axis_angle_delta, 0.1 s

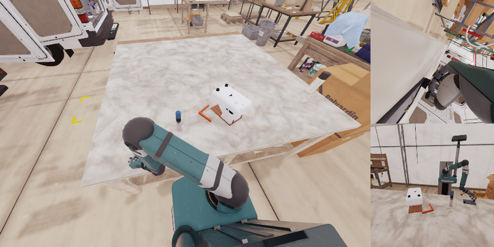R 376 430 30, 89 28 -36, -33 94 -9, 0, tips 19 41 106, 19 53 107, 7 45 63. Base. Camera 13 161 800, 59 -10 -80, -17 -99 0

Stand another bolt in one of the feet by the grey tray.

position: 0.0 0.0 -0.2; rotation: -0.20 -0.32 -0.93 0.1; thumb: 0.0 0.3 -0.1; index: 0.0 -0.3 -0.2; middle: 0.0 0.0 0.1
base: 0.0 0.0 0.0
